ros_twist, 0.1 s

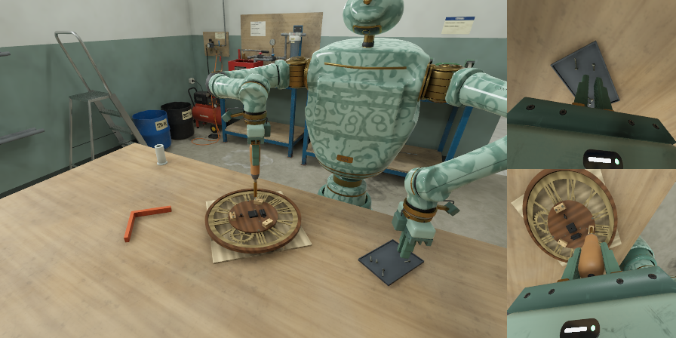R 455 -217 202, 0 0 -100, -84 -54 0, 34. L 462 241 42, 1 0 -100, 93 36 1, 12. Base. Camera 1099 160 578, -75 -45 -49, -51 86 -1

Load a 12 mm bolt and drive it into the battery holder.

right_twist: {linear: {x: -0.001, y: 0.000, z: -0.024}, angular: {x: 0.00, y: 0.00, z: 0.00}}
right_gripper: {position: 0.024}
left_twist: {linear: {x: 0.000, y: 0.000, z: 0.000}, angular: {x: 0.00, y: 0.00, z: 0.00}}
left_gripper: {position: 0.012}
cmd_vel: {linear: {x: 0.000, y: 0.000}, angular: {z: 0.00}}
